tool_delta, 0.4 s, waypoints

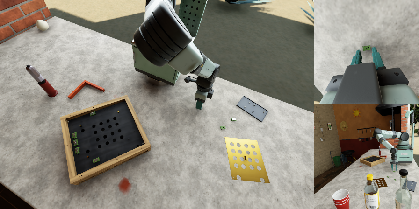R 269 615 412, 16 98 -8, -46 0 -89, 34. Camera 644, 5 84 54, 100 -6 0

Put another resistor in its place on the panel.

R496501516500500499500
